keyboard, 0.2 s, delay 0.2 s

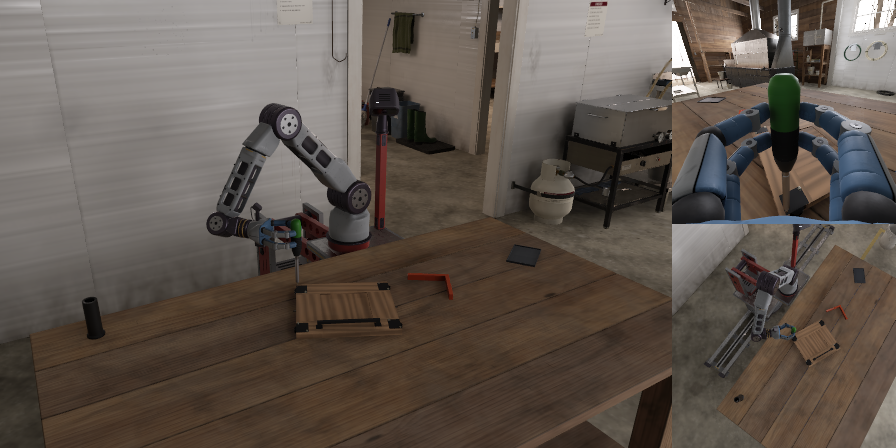R -128 694 1579, 94 1 -34, -34 0 -94, 24, tips 19 -19 146, 18 20 145, -18 20 145, -18 -20 145. Base. Camera 881, 0 38 92, 100 0 0

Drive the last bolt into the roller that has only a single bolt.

> f3 s1 x15
